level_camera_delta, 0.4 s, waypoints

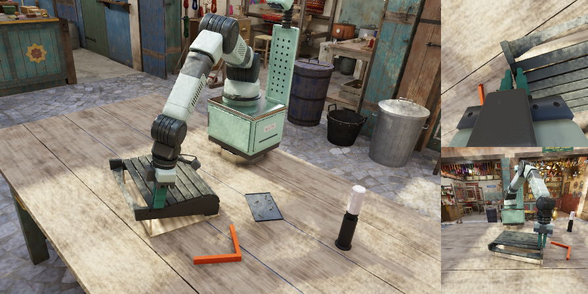R -150 596 778, -16 99 -6, -38 0 93, 12. Camera 713, 2 47 88, 100 -5 0

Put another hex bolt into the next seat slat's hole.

R503490502500496500513
